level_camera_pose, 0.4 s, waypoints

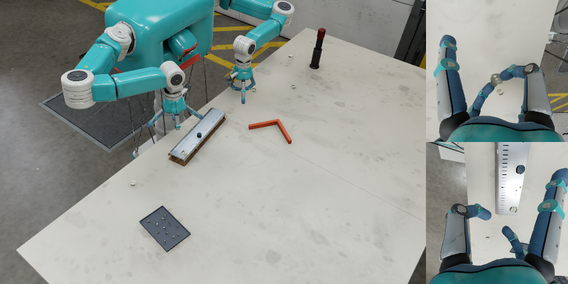R -130 952 1067, 0 100 0, 25 0 -97, 30, tips 0 -22 111, 95 0 110, 0 22 111, -96 0 108. L 125 1024 1364, 0 100 0, -100 0 -4, 18, tips 0 16 111, 83 0 119, 0 -16 111, -88 0 115. Base. Camera 1091, 0 70 71, 100 0 0
R467738517500600500525500403030t500500500i500500500m500500500r500500500 L531756591500600500400500496018t500500500i500500500m500500500r500500500 B500500500

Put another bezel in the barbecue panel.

R467738517500600500525500403029i501500499 L515757569500600500401500515003t500499499i501500499m500504498
